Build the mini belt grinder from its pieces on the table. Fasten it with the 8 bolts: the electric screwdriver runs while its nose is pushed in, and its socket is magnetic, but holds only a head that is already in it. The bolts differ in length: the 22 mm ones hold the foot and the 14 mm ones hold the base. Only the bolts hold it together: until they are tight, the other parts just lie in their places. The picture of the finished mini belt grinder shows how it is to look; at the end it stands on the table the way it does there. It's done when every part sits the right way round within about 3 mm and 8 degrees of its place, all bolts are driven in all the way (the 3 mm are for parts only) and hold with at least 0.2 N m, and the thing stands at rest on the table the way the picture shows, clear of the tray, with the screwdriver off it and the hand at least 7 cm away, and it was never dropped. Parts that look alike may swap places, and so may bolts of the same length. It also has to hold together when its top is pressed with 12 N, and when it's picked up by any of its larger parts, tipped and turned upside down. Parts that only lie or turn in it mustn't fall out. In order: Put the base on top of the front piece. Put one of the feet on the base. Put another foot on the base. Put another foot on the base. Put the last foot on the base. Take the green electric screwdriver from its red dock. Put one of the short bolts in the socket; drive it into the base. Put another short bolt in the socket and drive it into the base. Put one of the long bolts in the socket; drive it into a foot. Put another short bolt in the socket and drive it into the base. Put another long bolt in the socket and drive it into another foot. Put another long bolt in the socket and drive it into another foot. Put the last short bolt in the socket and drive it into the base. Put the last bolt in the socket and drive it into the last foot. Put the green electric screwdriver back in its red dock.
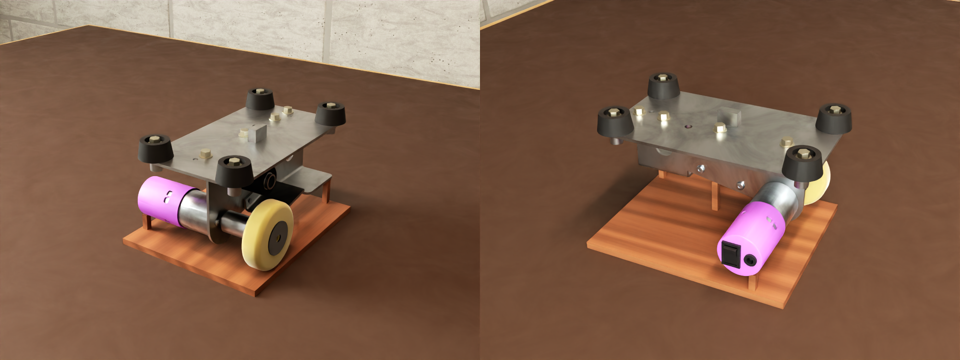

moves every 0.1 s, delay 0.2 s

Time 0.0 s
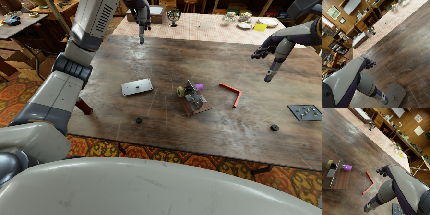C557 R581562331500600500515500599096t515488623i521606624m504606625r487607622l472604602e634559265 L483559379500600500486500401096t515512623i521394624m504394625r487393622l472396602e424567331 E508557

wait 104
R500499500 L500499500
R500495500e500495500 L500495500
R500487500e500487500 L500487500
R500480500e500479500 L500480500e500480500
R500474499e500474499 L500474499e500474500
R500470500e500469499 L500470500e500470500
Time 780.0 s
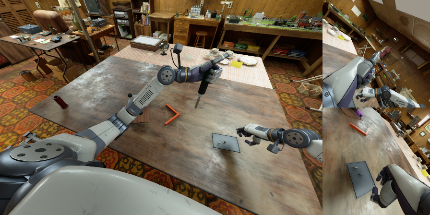C550 R609647319501600500452500587009t517530606i518564608m506544574r490540566l479540559e637569224 L559563340579505439439504421000t565405580i523464561m505469562r489471560l472459572e448615321 E522549

R495501500500479500500
R495501500500480500500
R495501500500480500500e497504515
R495501500500480500500
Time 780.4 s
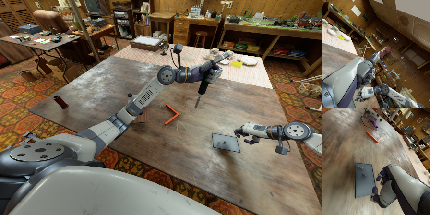C550 R607647320501600500429500570009t517530606i518564608m506544574r490540566l479540559e636571228 L559563340579505439439504421000t565405580i523464561m505469562r489471560l472459572e448615321 E522549

R495501501500480500500
R495502501500480500500
R495502500499480500500
R495501500499480500500
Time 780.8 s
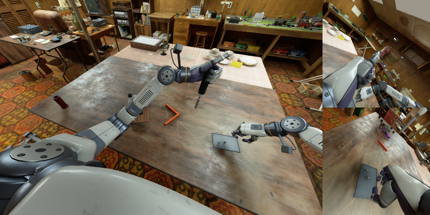C550 R605648320500600500412500547009t517530606i518564608m506544574r490540566l479540559e634574234 L559563340579505439439504421000t565405580i523464561m505469562r489471560l472459572e448615321 E522549

R495500501500480500500
R496500501500480500500e494501519
R496501500500481500500
R495501500500481500500
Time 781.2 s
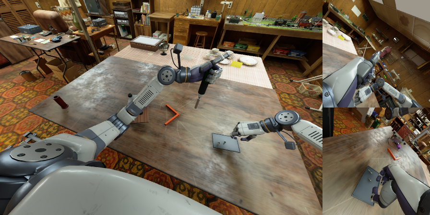C550 R603648320500600500402500520009t517530606i518564608m506544574r490540566l479540559e632576241 L559563340579505439439504421000t565405580i523464561m505469562r489471560l472459572e448615321 E522549

R495501500500480500500
R495501500500480500500
R495502500500480500500
R495502500500480499500
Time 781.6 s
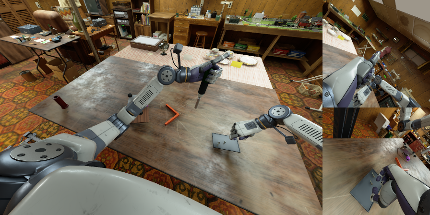C550 R601648320500600501400500492009t517530606i518564608m506544574r490540566l479540559e629577248 L559563340579505439439504421000t565405580i523464561m505469562r489471560l472459572e448615321 E522549

R495502500499480499500e491498519
R495502501499481500500
R495502501500481500500
R495502500500480500500
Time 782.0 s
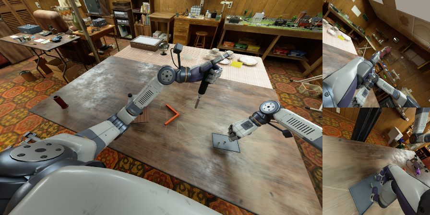C550 R599649320500600500407500464009t517530606i518564608m506544574r490540566l479540559e626577255 L559563340579505439439504421000t565405580i523464561m505469562r489471560l472459572e448615321 E522549

R495502499500480500500
R494502500500480500500
R495503501500480499500
R495504501500480499500e490498515
